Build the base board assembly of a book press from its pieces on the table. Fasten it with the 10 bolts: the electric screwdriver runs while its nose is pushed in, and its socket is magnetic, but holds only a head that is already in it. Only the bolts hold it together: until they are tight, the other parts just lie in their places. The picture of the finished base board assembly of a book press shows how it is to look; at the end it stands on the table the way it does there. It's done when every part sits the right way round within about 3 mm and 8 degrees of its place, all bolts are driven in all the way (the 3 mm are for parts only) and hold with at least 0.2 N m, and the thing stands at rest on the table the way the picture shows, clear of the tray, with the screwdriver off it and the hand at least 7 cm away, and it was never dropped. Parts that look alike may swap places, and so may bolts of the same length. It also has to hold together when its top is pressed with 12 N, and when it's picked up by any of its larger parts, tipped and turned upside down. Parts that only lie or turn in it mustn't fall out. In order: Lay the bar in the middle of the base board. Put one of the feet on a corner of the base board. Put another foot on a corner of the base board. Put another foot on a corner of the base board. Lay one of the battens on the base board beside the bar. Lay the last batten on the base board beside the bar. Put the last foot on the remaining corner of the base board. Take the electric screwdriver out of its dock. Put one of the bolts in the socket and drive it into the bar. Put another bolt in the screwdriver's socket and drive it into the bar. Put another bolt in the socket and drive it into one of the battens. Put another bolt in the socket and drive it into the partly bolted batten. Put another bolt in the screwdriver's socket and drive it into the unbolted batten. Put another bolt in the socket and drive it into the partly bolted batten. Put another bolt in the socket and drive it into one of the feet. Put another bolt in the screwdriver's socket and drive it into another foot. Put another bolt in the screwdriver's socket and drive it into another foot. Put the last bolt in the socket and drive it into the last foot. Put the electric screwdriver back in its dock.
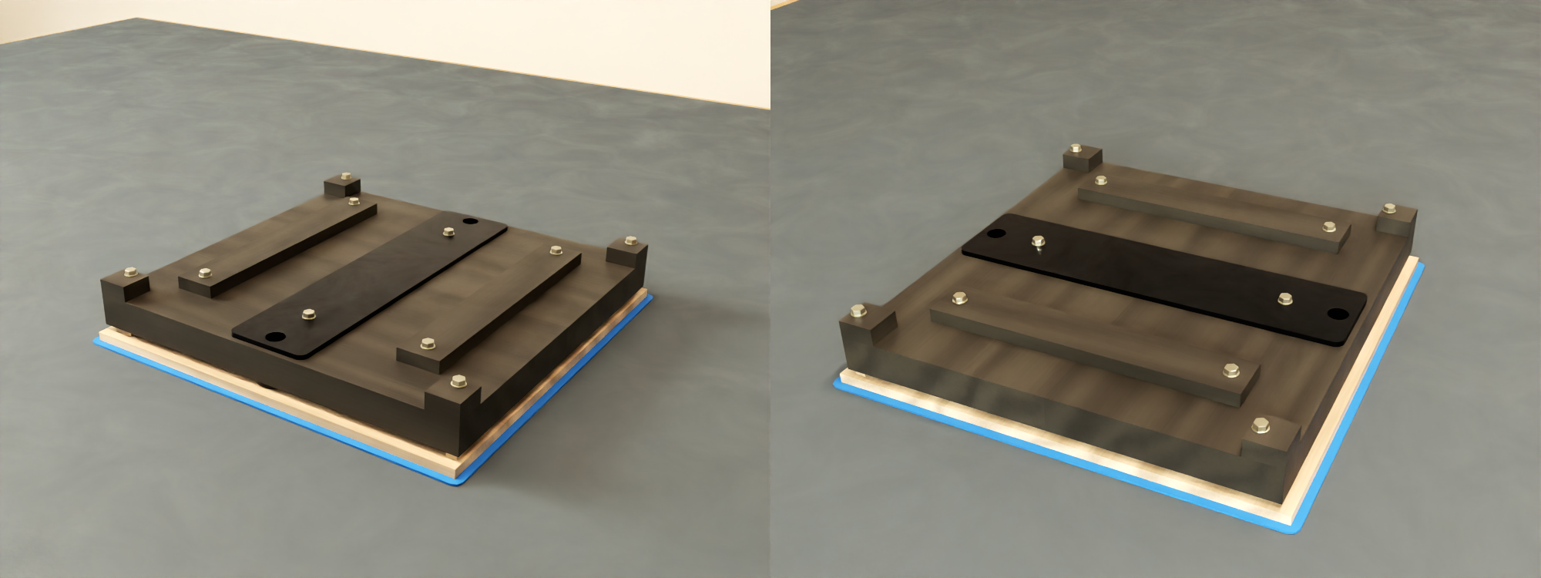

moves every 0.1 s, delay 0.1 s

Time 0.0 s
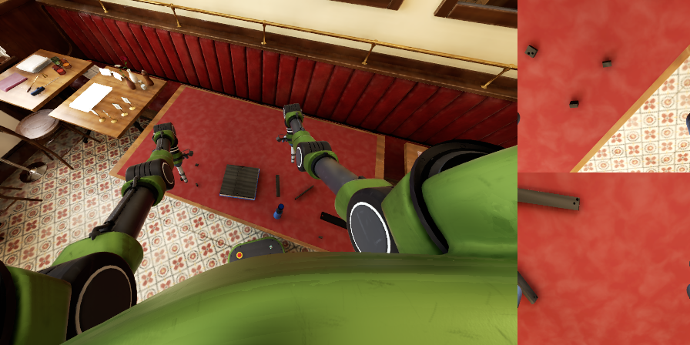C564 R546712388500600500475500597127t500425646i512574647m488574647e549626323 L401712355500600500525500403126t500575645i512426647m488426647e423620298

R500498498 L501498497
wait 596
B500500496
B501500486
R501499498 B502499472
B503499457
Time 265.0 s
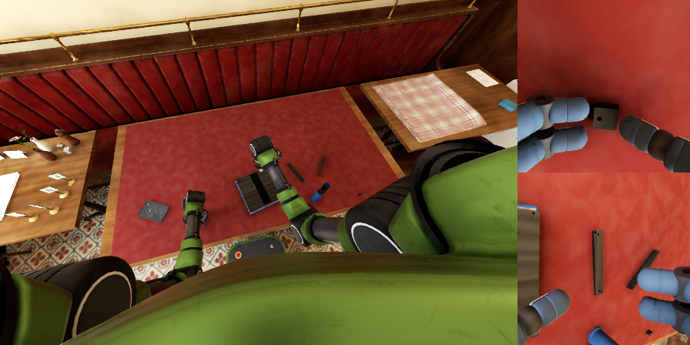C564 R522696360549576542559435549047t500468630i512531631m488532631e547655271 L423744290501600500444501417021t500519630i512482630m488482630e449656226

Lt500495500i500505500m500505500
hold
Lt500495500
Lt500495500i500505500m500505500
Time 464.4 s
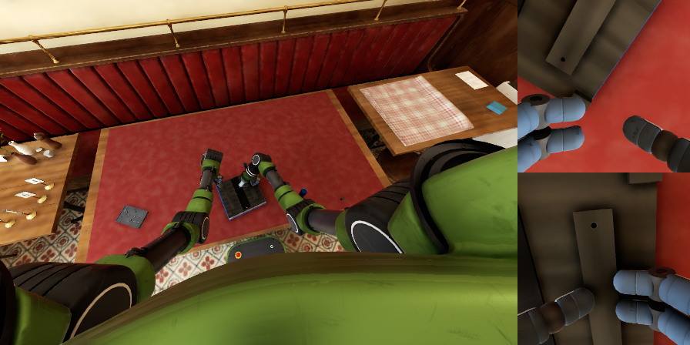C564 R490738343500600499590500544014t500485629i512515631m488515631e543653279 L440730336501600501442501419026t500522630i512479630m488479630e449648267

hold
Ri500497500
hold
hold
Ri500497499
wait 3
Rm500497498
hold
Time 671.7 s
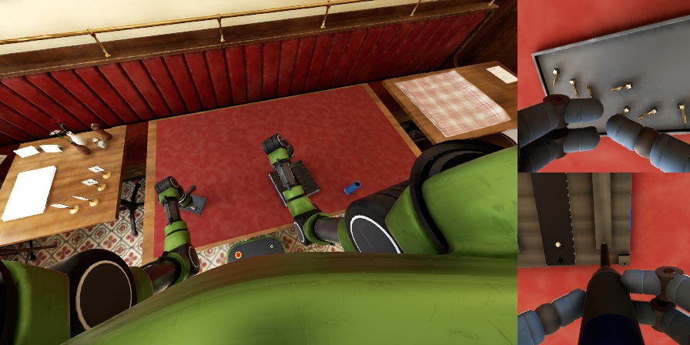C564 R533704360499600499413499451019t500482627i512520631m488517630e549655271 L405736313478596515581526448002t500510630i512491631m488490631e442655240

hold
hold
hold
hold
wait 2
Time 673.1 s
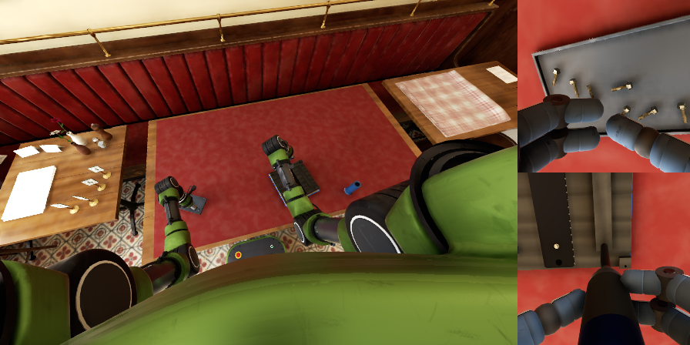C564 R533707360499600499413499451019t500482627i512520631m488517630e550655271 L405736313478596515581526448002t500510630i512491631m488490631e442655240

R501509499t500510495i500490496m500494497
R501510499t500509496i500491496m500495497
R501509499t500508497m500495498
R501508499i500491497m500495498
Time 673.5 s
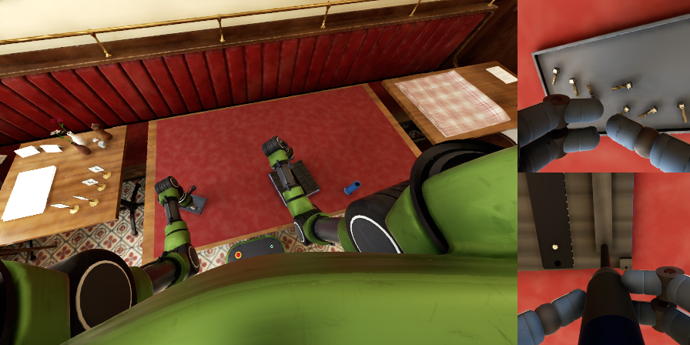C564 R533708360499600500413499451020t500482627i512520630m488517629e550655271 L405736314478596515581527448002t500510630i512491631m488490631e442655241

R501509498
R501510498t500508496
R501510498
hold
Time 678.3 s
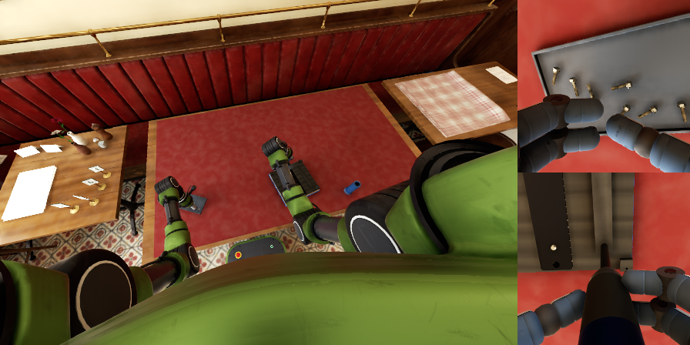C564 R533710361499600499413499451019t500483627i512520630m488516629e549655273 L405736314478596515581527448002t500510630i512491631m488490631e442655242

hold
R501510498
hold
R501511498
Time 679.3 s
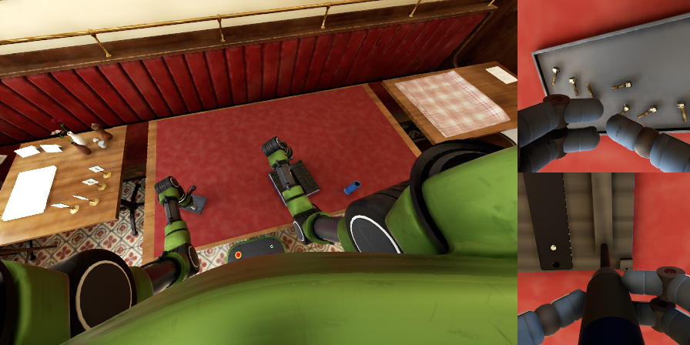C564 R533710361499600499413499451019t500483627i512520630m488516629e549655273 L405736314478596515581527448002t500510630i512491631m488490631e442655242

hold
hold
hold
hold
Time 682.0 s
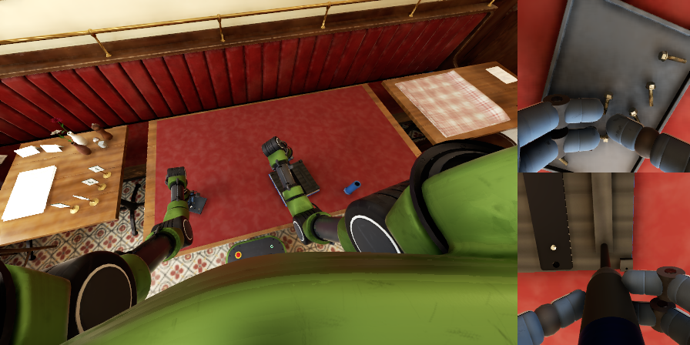C564 R533710361499600499413499451019t500483627i512520630m488516629e549655273 L406744317501600500500500400002t500510630i512491631m488490631e435649264

L501506500
L501504500t500495500i500505500m500505500
Lt500495500
Lt500498501i500502500m500502500
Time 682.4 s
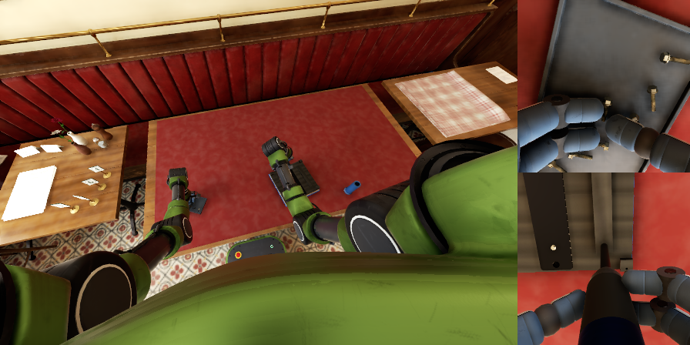C564 R533710361499600499413499451019t500483627i512520630m488516629e549655273 L406745317500600500499500400001t500509629i512492631m488491631e435649264

R501511498 Lt500497498i500504498m500504498
Lt500491494i500508495m500508495
Lt500486489i500512492m500512492
Lt500488492m500510494
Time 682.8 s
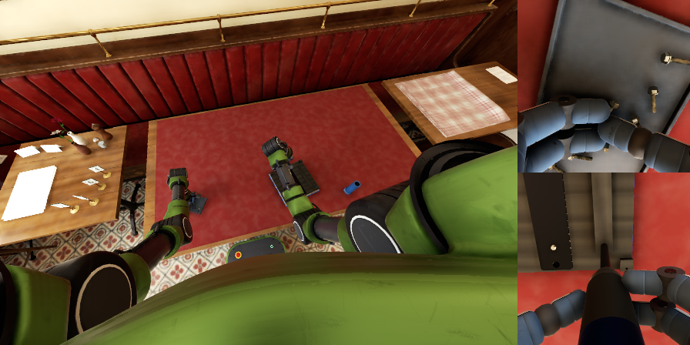C564 R533710361499600499413499451019t500483627i512520630m488516629e549655273 L406746317500600501499501400000t500504627i512496630m488496630e435649264

L501497500t500490493i500509495
L501494500m500507496
L501490500t500491494i500508496
L500486500m500506497
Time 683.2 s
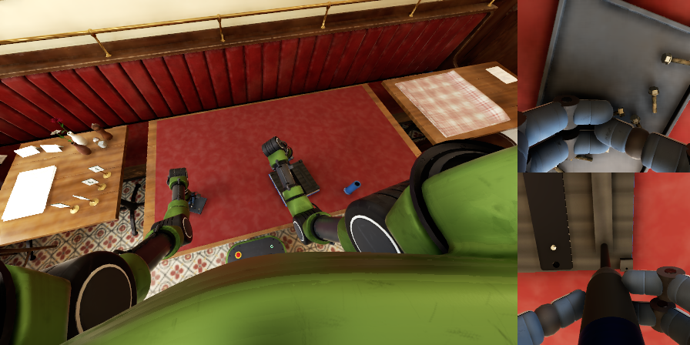C564 R533710361499600499413499451019t500483627i512520630m488516629e549655273 L406745317500600501499501400000t500503627i512497629m488498629e435649264

L500482500t500492495i500507496
L501482500t500493495m500505497
L501487500t500494496i500506497m500505497
hold
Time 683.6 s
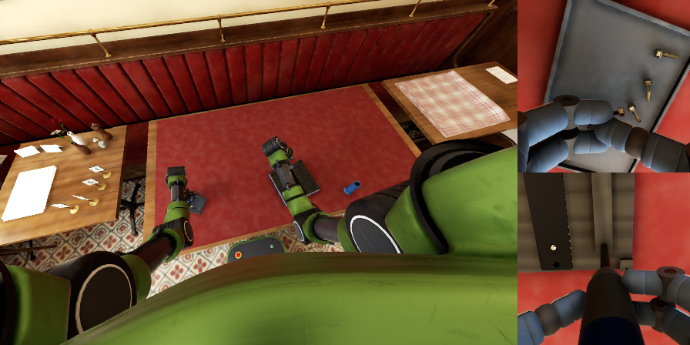C564 R533710361499600499413499451019t500483627i512520630m488516629e549655273 L406740317500600501499501400000t500503627i512497629m488498629e436650261

hold
L501499500i500505497m500504497
Lt500494497m500504498
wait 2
Lt500497498i500503498m500503498
Lt500498499i500502499m500502499
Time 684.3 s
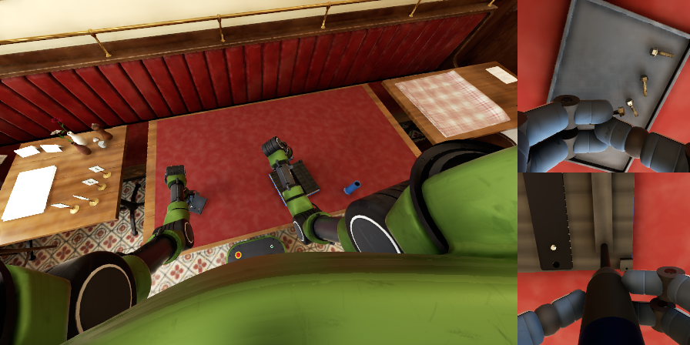C564 R533710361499600499413499451019t500483627i512520630m488516629e549655273 L406739317500600501499501400000t500503628i512497630m488497630e436650260

hold
Lt500497498i500503498m500503498
Lt500498498i500502498
Lm500503498
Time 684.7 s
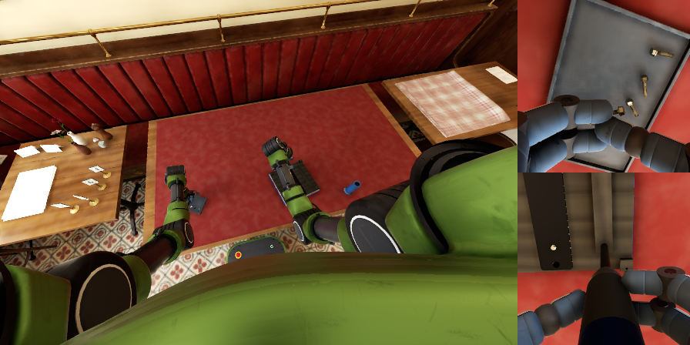C564 R533710361499600499413499451019t500483627i512520630m488516629e549655273 L406739317500600501499501400000t500503628i512497630m488497630e436650260

Lt500497498i500503498
Lt500494496i500505497m500505497
hold
hold
Lt500495497
hold
Li500504498
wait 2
Lm500504498
Lt500496498
hold
Li500503498m500503498
Lt500497498
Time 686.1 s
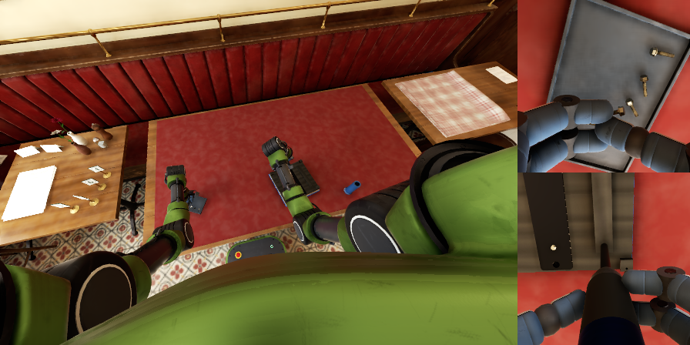C564 R533710361499600499413499451019t500483627i512520630m488516629e549655273 L406739317500600501499501400000t500503628i512497630m488497630e436650260

Lt500498499i500502499m500502499
L502499500
R502507497 L508495502504495498500t500497498m500503498
R502504497 L517491503508490495500
R502500497 L530489506512481489500t500498499
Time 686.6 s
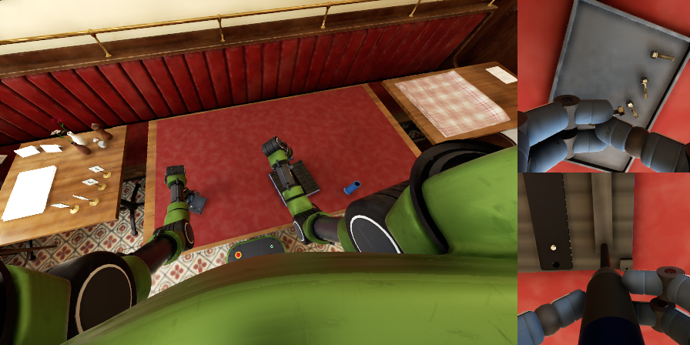C564 R533710361499600499413499451019t500483627i512520630m488516629e550655272 L408738317502600503503503400000t500503628i512497630m488497630e437651258

R501496497 L543488508513474483500
R501491497 L551490510511470477500
R500488497 L555491511508468473500m500502499
R497483495500502503500 L555492512503467471500
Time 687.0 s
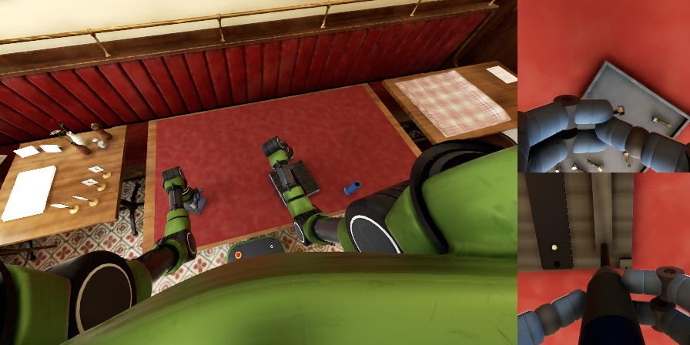C564 R533709360499600499413499451019t500483627i512520631m488516629e550655271 L420735320515597517528512405000t500503628i512497630m488497630e439653251

R492478492499505506500 L555492512498467470500
R481480484498511513500t500517490 L555493513495467470500
R470486475496517519500t500516490 L555494513492466471500
R461492468495521525500i500484492m500488494 L555494514493465472500
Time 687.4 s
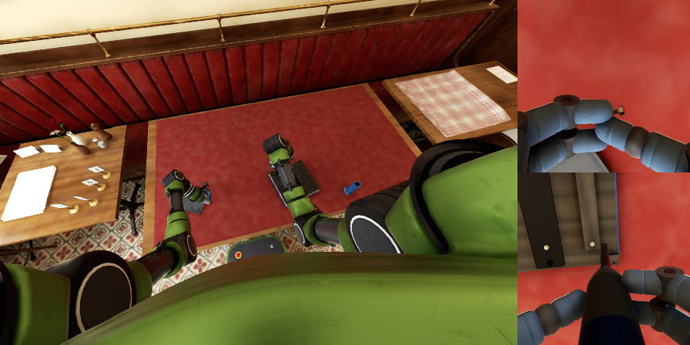C564 R528703356489599499409489459019t500483627i512520631m488516629e550655269 L439732325538589526564495423000t500503628i512497630m488497630e439654250

R456496464494523528500 L555495513494465473500
R455498462494524529500 L549495511497469477500
R454500460494524529500t500516491m500489494 L540496507499475482500
R454501460494524529500 L526497504500483488500
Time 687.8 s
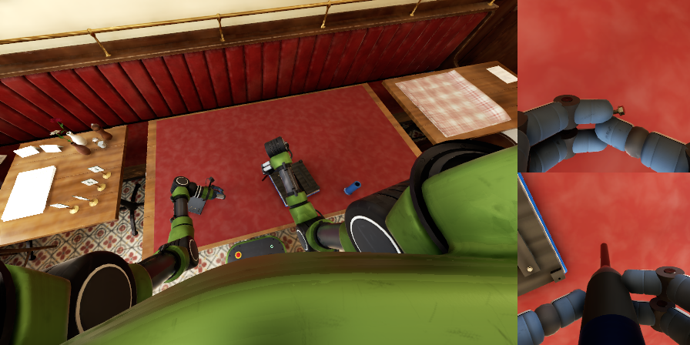C564 R516702346464593499409464480019t500483627i512520631m488516630e552656265 L453731329548580535581475446000t500503628i512497630m488497630e441654246

R453501461494524529500
R453501462494524529500t500515491 L506499501
R454501463495524529500i500485493
R461501467495521525500
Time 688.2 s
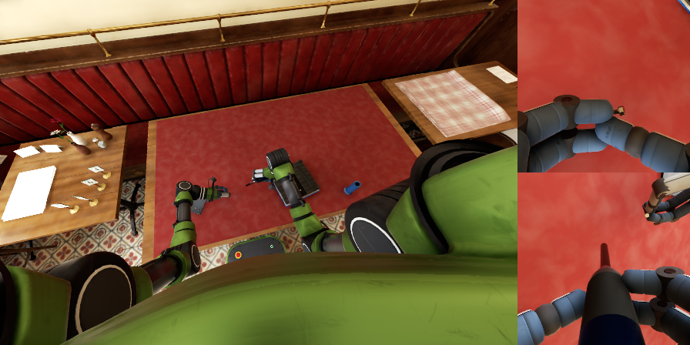C564 R499702333436576507424435507019t500483627i512520631m488516630e557656252 L458730330550576541584469456000t500503628i512497630m488497630e443655243

R469500473496517520500
R481499482497511513500
R490499490 L500500499
hold
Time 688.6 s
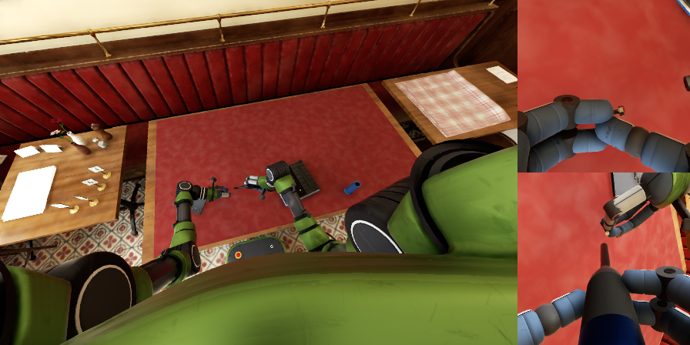C564 R491702327425565515438424520019t500483627i512520631m488516630e561656245 L458730330550576541584469456000t500503628i512497630m488497630e443655243

R499499499500500502500
hold
hold
hold
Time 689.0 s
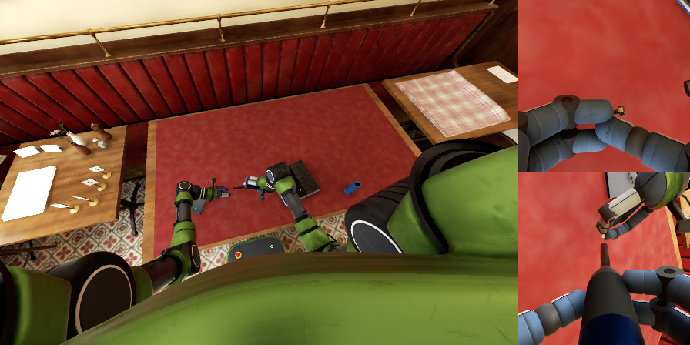C564 R491702326424563515440423521019t500483627i512520631m488516630e561656244 L458730330550576541584469456000t500503628i512497630m488497630e443655243

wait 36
R497502500502498499500 L501499500
R492506502505495499500 L501499502
R488510504508492499500
R486511504509491499500
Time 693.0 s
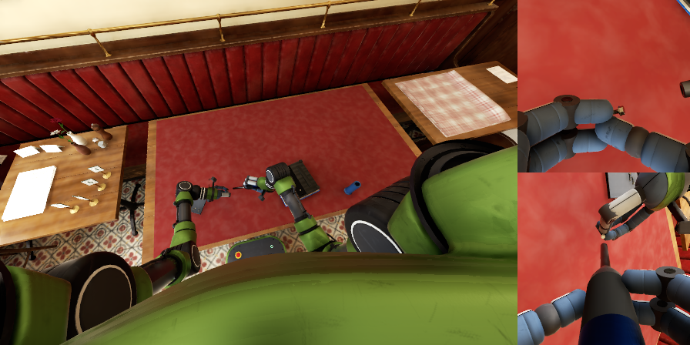C564 R489703327424563515439423517019t500483627i512520631m488516630e561656245 L458730331550576541584469456000t500503628i512497630m488497630e443655243

R488509504508492499500 L501499500
hold
Rm500489493
hold
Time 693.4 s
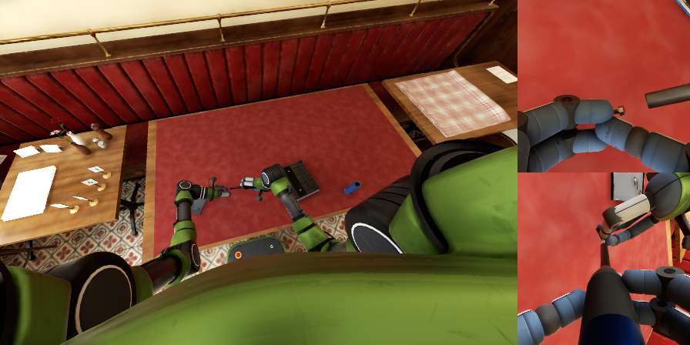C564 R486706328424563514437422507019t500483627i512520631m488516630e561656247 L459730331550576541584469456000t500503628i512497630m488497630e443655243

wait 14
Rt500515492
hold
hold
hold
hold
hold
hold
hold
Ri500486493
hold
Rt500514492
hold
hold
hold
hold
hold
hold
hold
hold
hold
hold
hold
L501498500
L503496501
L504495501
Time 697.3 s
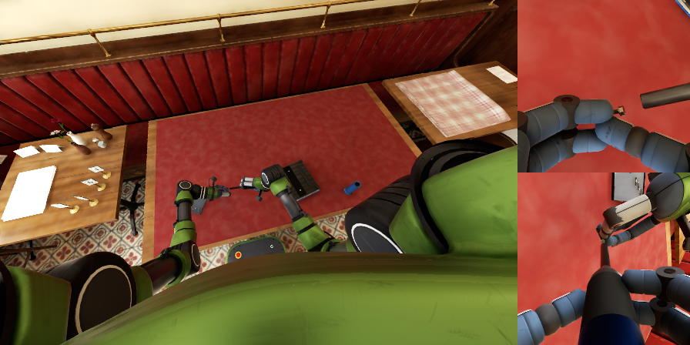C564 R486706328424563514437422506019t500483627i512520631m488516630e561656247 L459730331550576541584469456000t500503628i512497630m488497630e443655243

L505495500
L504495499
Ri500486494 L504496499
L503496499
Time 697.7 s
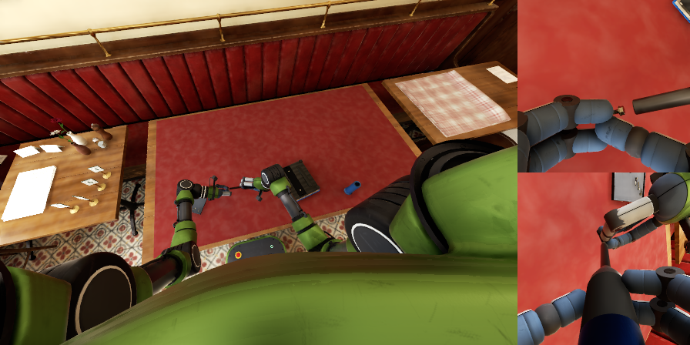C564 R486706328424563514437422506019t500483627i512520631m488516630e561656247 L460729331550576541584469456000t500503628i512497630m488497630e443655243

L503497499
L503497499
L503497499
L502497499
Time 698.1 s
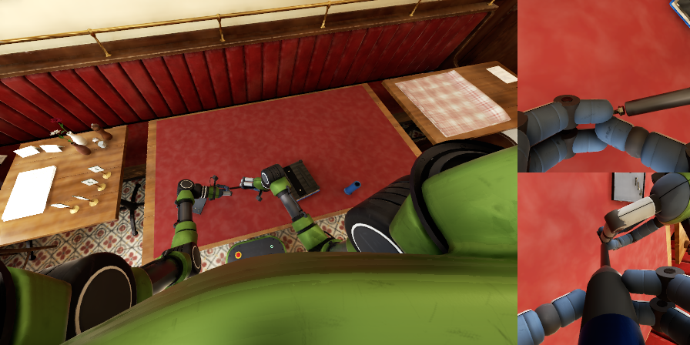C564 R486706328424563514437422506019t500483627i512520631m488516630e561656247 L461728331550576541584469456000t500503628i512497630m488497630e444655242

hold
hold
hold
hold
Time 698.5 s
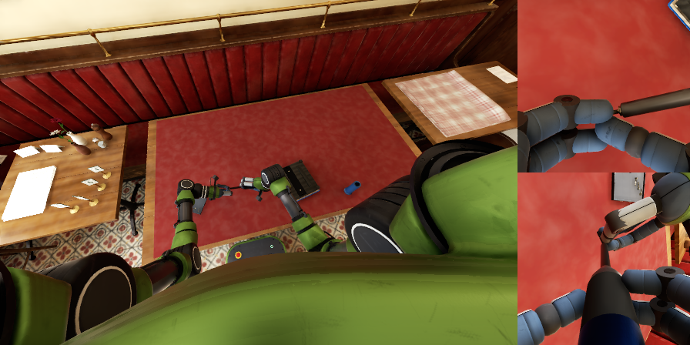C564 R486706328423563514437422506019t500483627i512520631m488516630e561656247 L461727331550576541584469456000t500503628i512497630m488497630e444655242

hold
Li500501499
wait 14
Lt500499500m500501499
L501499498t500500501i500500499
hold
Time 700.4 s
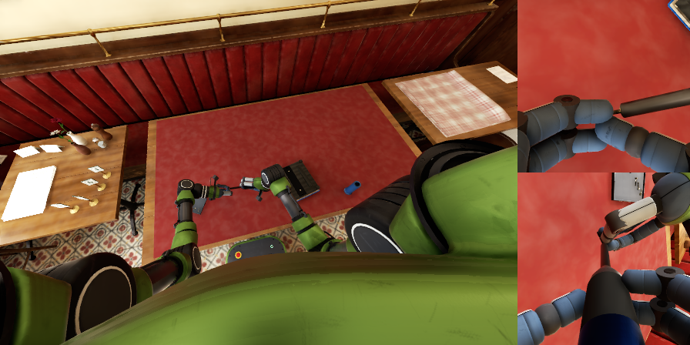C564 R486706328423563514437422506019t500483627i512520631m488516630e561656247 L461727331550576541584469456000t500503628i512497630m488496631e444655242

Lt500501501m500501500
L499501499i500500499
L497503500
L494505501m500501499
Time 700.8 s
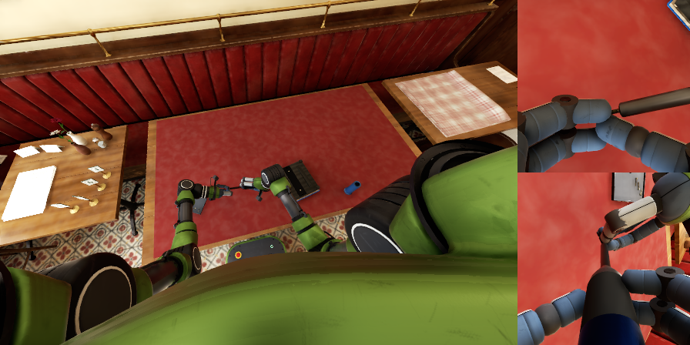C564 R486706328424563514437422506019t500483627i512520631m488516630e561656247 L461728331550576541584469456000t500504629i512496631m488496631e444655242

L491507501
L490507501
L490508501i500501500
L493506501
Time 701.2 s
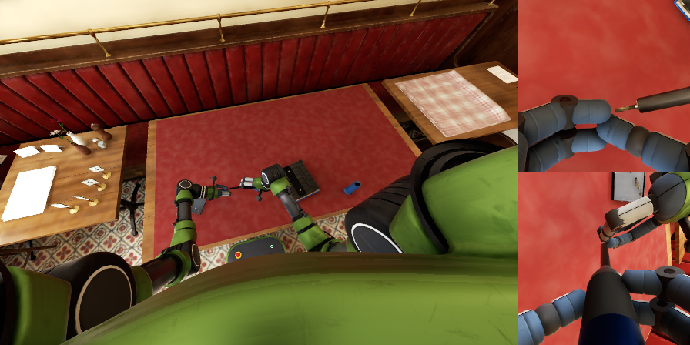C564 R486706328424563514437422506019t500483627i512520631m488516630e561656247 L459730332550576541584468456000t500504629i512496630m488496631e443655243

hold
L498501500
Lt500501500
hold
hold
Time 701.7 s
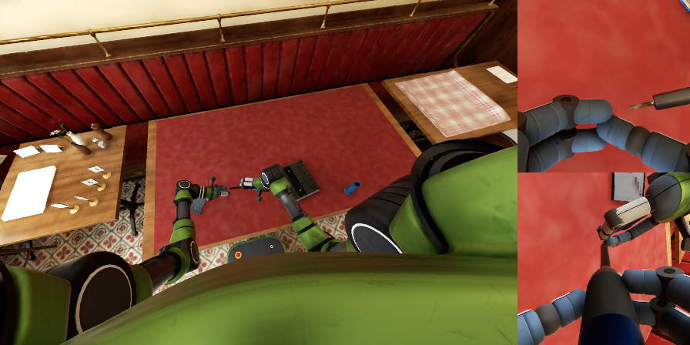C564 R486706328424563514437422506019t500483627i512520631m488516630e561656247 L457731332550576541584469456000t500505629i512497630m488496631e442655245

hold
hold
hold
hold
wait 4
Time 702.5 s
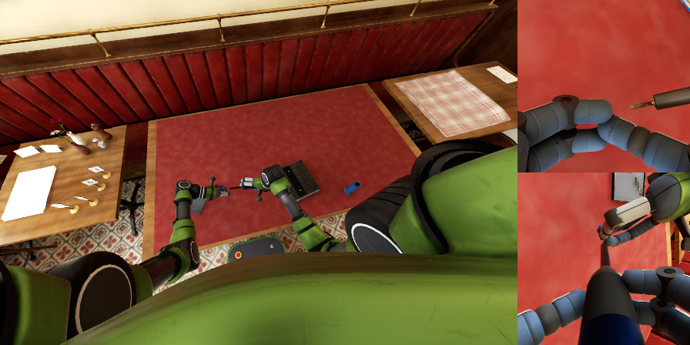C564 R486706328424563514437422506019t500483627i512520631m488516630e561656247 L457731332550576541584469456000t500505629i512497630m488496631e442655245

hold
hold
hold
hold
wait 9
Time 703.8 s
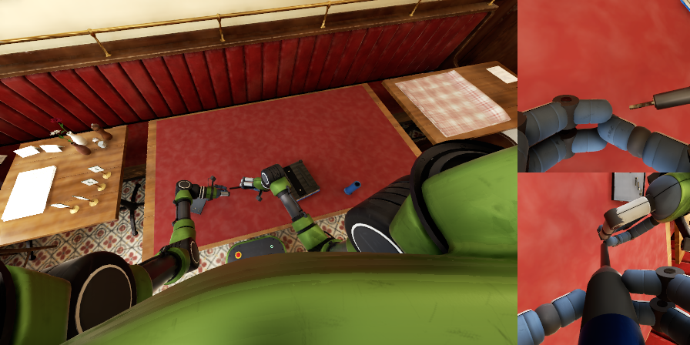C564 R486706328424563514437422506019t500483627i512520631m488516630e561656247 L457731332550576541584469456000t500505629i512497630m488496631e442655245

hold
hold
hold
hold
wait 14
